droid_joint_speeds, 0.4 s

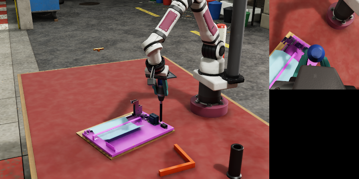R joints -27 28 101 -38 93 135, 284 94 931, -31 -36 -88, -75 66 0, 29. Camera 795 1218 1456, -31 -87 -38, -94 34 -2

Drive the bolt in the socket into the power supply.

[0.00, 0.03, 0.02, 0.02, -0.06, 0.04, 1.00]
